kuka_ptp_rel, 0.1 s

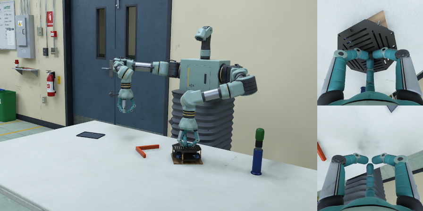R joints 98 58 -103 115 -119 99 -4, 443 -300 150, 0 1 -100, -87 -50 0, 10, tips 0 -13 133, 11 7 133, -11 6 133. L joints 88 34 -105 94 -121 87 -99, 529 181 63, 4 0 -100, -71 -70 -3, 8, tips 0 14 132, 9 -5 131, -10 -5 132. Torso joints 336. Base. Camera 1805 904 538, -80 -57 -18, -58 81 3

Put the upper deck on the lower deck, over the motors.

R: GRIP(10.2)
L: GRIP(0.0)
L: SET_middle({middle_x -0.5, middle_y -0.9, middle_z 1.3})
